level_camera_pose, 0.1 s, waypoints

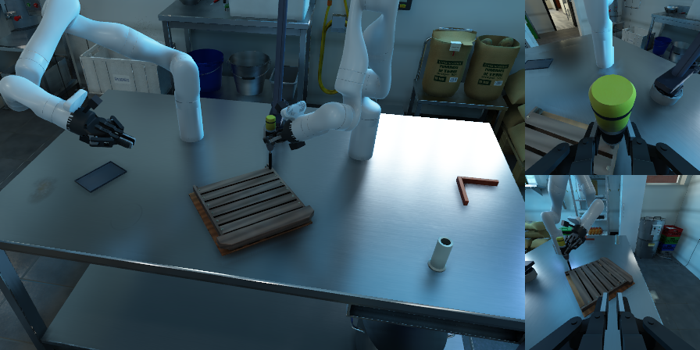R -382 640 984, 91 38 -17, -18 0 -98, 11. L 32 742 1156, -55 59 60, 74 1 67, 31. Camera 914, 0 61 79, 100 0 0
R405660496591538483482500402011 L508685539445559560574501567031

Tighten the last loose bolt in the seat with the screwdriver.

R405660496591537483482499402011 L508685539444559559573501568000
